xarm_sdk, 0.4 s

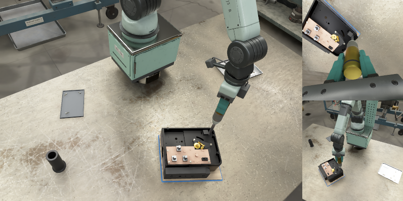R 468 -3 239, 8 0 -100, -35 94 -3, 33. Camera 662 -489 829, -46 40 -80, 57 82 8
arm.set_servo_cartesian([468.2, -2.8, 239.0, -178.6, 4.5, -159.5])
arm.set_gripper_position(300)

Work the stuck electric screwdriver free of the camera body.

arm.set_servo_cartesian([467.5, -3.8, 231.0, -178.5, 4.0, -159.6])
arm.set_gripper_position(0)
